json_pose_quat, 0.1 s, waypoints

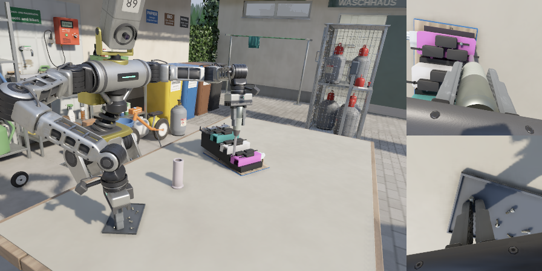R 440 -378 16, 3 5 -100, -88 47 0, 6. L 542 189 215, 15 -9 -99, -47 -88 1, 34. Base. Camera 963 -850 526, -46 83 -32, 86 51 7
{"right": {"position": [0.440, -0.378, 0.016], "rotation": [0.024, -0.515, 0.857, 0.015], "gripper": 0.006}, "left": {"position": [0.542, 0.189, 0.215], "rotation": [0.024, 0.966, -0.243, 0.083], "gripper": 0.034}, "base": [0.000, 0.000, 0.000]}

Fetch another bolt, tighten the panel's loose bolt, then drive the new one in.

{"right": {"position": [0.440, -0.378, 0.015], "rotation": [0.022, -0.515, 0.857, 0.017], "gripper": 0.005}, "left": {"position": [0.543, 0.188, 0.205], "rotation": [0.024, 0.966, -0.243, 0.085], "gripper": 0.024}}
